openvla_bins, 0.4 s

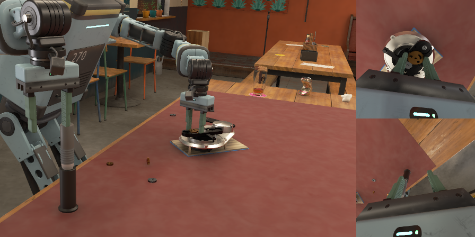R -261 9 847, -6 95 30, -75 15 -64, 60. L 59 33 1459, -6 96 28, -81 -21 54, 41. Base. Camera 532, 6 -96 -29

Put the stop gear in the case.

128 128 128 128 128 128 140 128 128 128 128 128 128 130 128 128 128
